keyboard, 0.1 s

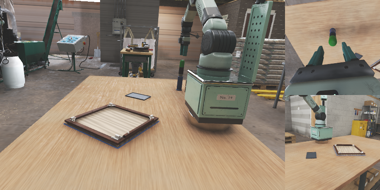R 312 116 1487, 0 100 0, 11 0 -99, 60. Camera 396, 2 29 96, 100 -5 0

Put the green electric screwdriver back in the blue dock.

esc
